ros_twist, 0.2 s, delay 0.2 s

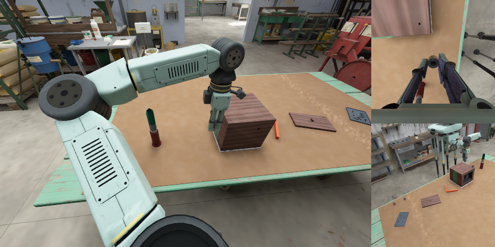R 614 -154 194, -1 0 -100, -100 6 1, 24. Base. Head -6 43. Camera 238 -9 555, 73 -8 -68, -11 -99 0

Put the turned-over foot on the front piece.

twist: {linear: {x: 0.027, y: -0.100, z: 0.070}, angular: {x: -0.04, y: 0.00, z: 0.10}}
gripper: {position: 0.000}
cmd_vel: {linear: {x: 0.000, y: 0.000}, angular: {z: 0.00}}
head: {pan: 0.00, tilt: 0.00}
